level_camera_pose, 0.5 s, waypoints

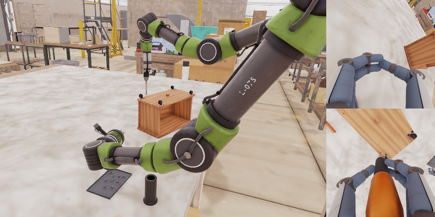R -77 239 1204, 3 100 -2, 19 -2 -98, 19, tips 0 -19 144, 12 17 145, -12 18 145. L -195 474 845, -25 51 82, 68 -52 52, 0, tips 0 5 129, 12 -3 131, -12 -5 131. Base. Camera 565, 1 35 94, 100 -4 0
R481560551503600498519498402019t500500500i500500500m500500500 L451618461475551582568448552000t500500500i500500500m500500500 B500500500

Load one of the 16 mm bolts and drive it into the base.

R481565551503600498519497402004t500517494i500489496m500485494 L451618461475552582568449553000t500499500m500501499
